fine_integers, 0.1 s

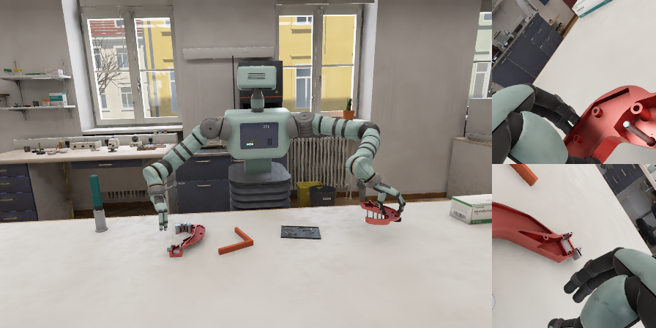R 491 -409 62, 1 -4 -100, 95 31 0, 29, tips 12 19 104, 18 60 105, 3 61 105. L 549 434 94, 5 11 -99, -38 -91 -13, 37, tips 12 -16 105, 18 -66 105, 4 -64 105. Base. Camera 1516 -147 515, -97 5 -22, 6 100 -3
49107,-40862,6165,18253,25187,-404,2932,1245,1853,10425,1784,6040,10498,313,6051,10488,54897,43429,9359,-29586,5960,-430,3687,1233,-1555,10450,1764,-6568,10543,363,-6435,10518,0,0,0

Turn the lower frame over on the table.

49111,-40882,6154,18239,25202,-405,2950,1257,1828,10428,1781,6046,10496,316,6057,10484,54944,43407,9798,-29613,5959,-384,2220,1513,-4780,9340,1672,-4394,10034,331,-5332,10252,1,-1,0
